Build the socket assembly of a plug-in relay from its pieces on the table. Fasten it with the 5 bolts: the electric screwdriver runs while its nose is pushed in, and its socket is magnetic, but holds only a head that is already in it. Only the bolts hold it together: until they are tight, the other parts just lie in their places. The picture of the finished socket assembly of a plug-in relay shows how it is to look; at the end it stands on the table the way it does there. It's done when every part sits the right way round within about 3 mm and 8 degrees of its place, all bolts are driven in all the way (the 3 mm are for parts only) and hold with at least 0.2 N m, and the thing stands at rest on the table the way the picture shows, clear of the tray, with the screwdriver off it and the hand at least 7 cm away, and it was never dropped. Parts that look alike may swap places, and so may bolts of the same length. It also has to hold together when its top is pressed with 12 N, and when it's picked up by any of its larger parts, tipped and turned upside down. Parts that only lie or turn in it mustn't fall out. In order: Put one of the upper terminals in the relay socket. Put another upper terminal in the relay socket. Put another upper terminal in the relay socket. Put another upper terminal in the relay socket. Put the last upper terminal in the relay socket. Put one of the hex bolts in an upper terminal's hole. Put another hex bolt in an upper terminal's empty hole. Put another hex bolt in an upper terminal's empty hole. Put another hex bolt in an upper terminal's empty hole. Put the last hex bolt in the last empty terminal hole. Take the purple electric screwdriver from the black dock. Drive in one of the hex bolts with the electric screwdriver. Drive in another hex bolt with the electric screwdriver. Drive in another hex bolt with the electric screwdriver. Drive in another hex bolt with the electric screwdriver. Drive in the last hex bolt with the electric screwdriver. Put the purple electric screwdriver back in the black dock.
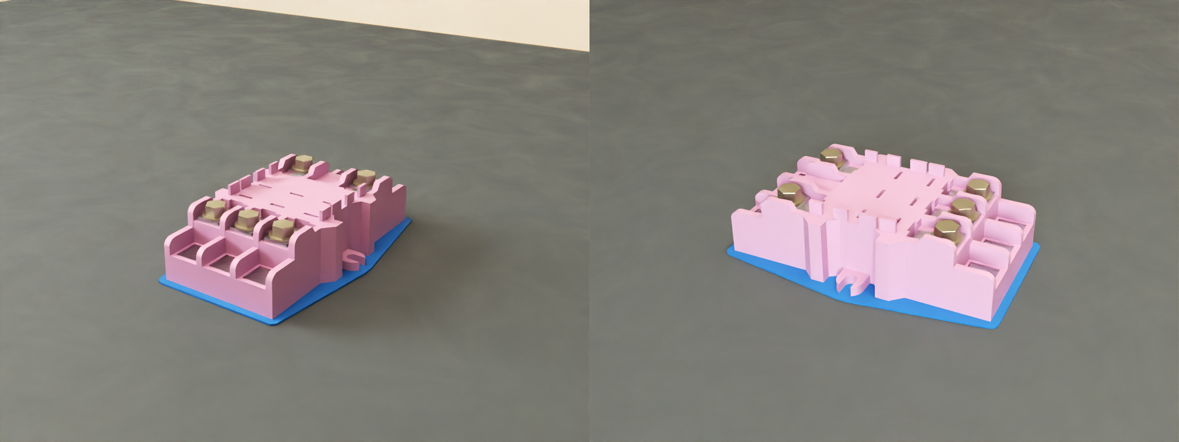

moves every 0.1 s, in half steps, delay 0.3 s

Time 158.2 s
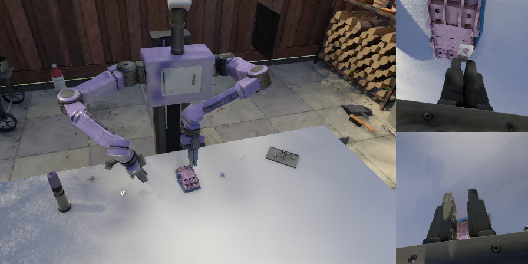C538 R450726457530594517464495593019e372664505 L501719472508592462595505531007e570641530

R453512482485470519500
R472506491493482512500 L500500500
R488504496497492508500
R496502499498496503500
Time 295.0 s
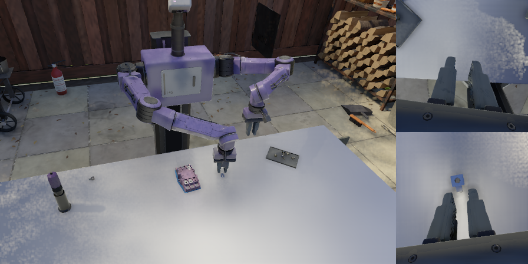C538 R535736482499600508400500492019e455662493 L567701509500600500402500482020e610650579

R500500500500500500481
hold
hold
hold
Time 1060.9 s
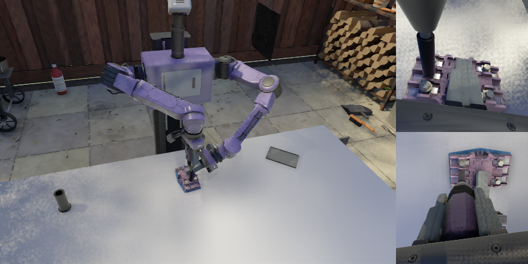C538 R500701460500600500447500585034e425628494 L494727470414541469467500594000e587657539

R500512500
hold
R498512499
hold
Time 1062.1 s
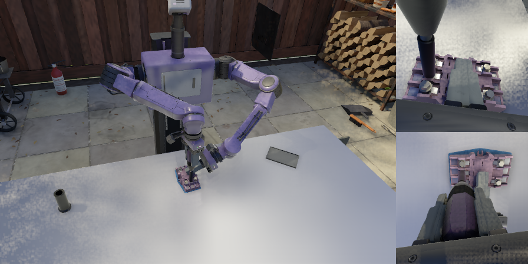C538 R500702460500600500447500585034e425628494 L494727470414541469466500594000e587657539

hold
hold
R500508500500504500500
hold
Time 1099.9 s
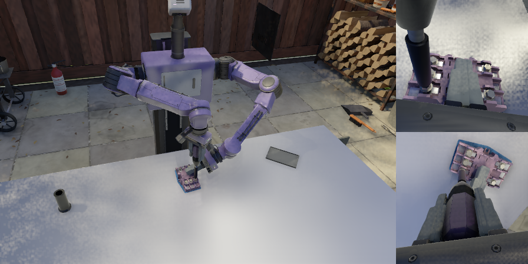C538 R505697462500600500420499560034e428630493 L495727470414541469467500594000e587657539

hold
hold
hold
hold
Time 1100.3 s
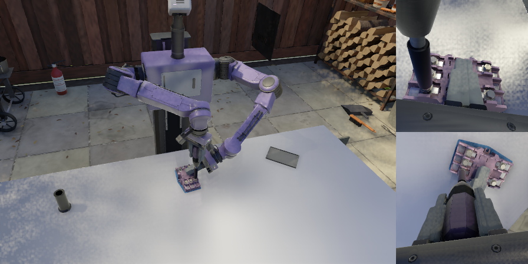C538 R505698462500600500420499560034e428630493 L495727470414541469467500594000e587657539

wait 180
R500500500
R498506499
R498508499
R497508500
R499506502
R500506503
hold
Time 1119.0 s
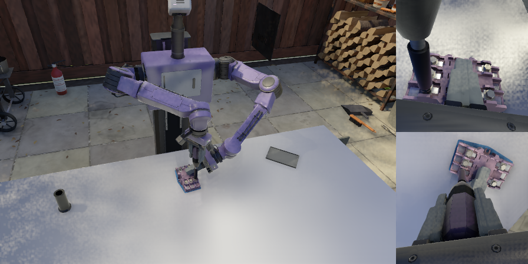C538 R505699462500600500420499560034e428630493 L495727470414541469467500594000e587657539

R500506503
hold
hold
hold
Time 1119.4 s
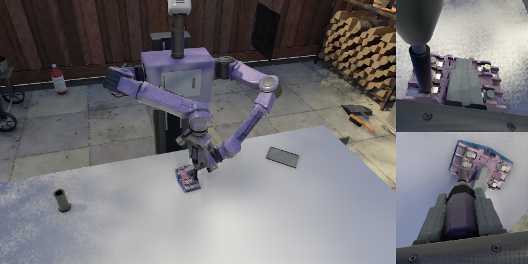C538 R505699462499600500420500560034e428630493 L494727470414541469467500594000e587657539

hold
hold
hold
hold
hold
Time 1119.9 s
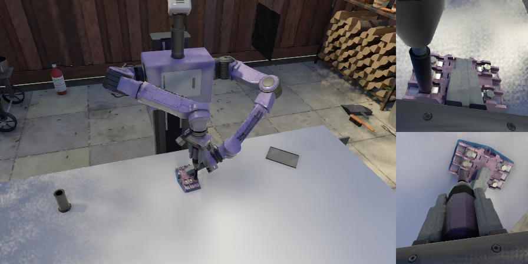C538 R505700462500600500420500560034e427631493 L494727470414541469467500594000e587657539

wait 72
R500506500
hold
R500508500
R500508500
R500510500
R500510500
R500510500
R500510500
R500510500
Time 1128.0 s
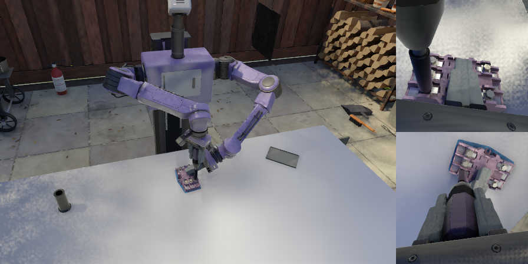C538 R505700462500600500420500560034e428631493 L494727470414541469467500594000e587657539

R500510500
hold
R500510500
hold
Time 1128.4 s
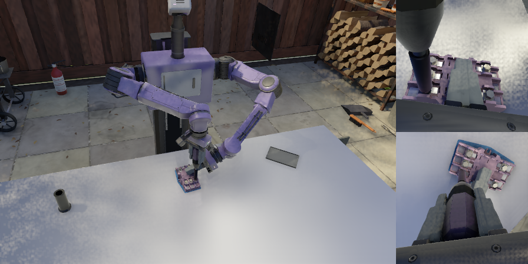C538 R505701462499600500420500560034e428631493 L494727470414541469467500594000e587657539

R500510500
R500510500
R500512500
hold
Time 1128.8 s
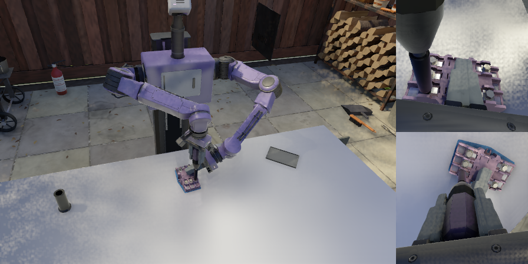C538 R505701462499600500420500560034e428631493 L494727470414541469467500594000e587657539

R500512500
hold
R498512499
hold
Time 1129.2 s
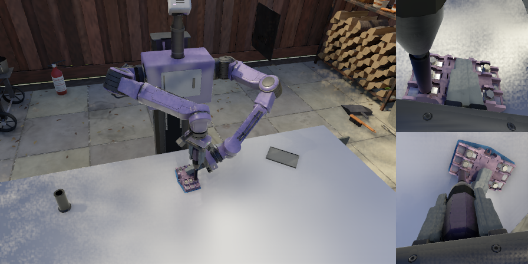C538 R505701462499600500420500560034e428631493 L494727470414541469467500594000e587657539

hold
hold
hold
R500510500
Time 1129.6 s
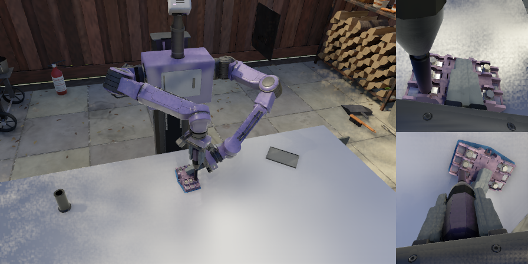C538 R505701462500600500420500560034e428631493 L494727470414541469466500594000e587657539

hold
hold
hold
hold
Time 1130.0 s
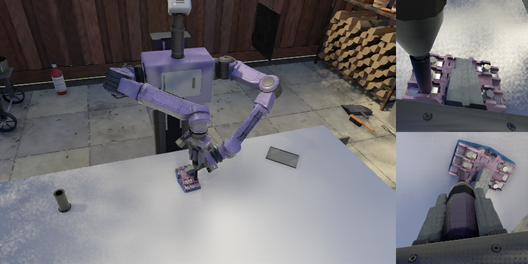C538 R505702462500600500420500560034e428631492 L494727470414541469466500594000e587657539

hold
hold
hold
hold
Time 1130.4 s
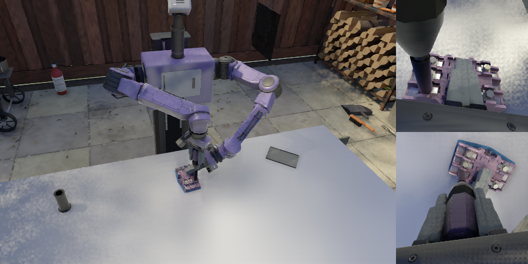C538 R505702462500600500420500560034e428631492 L494727470414541469467500594000e587657539

hold
hold
hold
hold
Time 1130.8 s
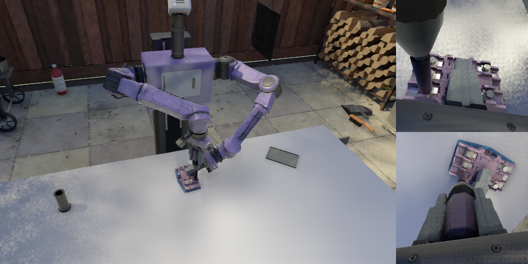C538 R505702462500600500420500560034e428631492 L494727470414541469467500594000e587657539

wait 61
R500506500
R501502498
R501492498
R501478498
R500464500
R499446502e492484507
R494436501498502499500
R486436499498506499500
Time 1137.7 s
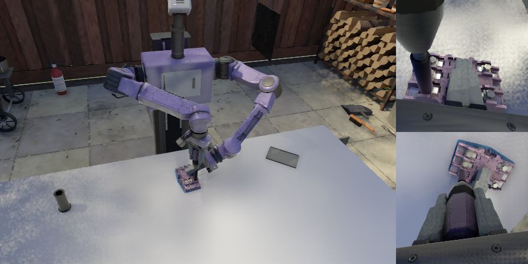C538 R505701462499600501420499560034e428631493 L494728469414541469467500594000e587657539

R466446489500520500500
R441458482500536500500
R411470475500552500500
R388478472500564500500
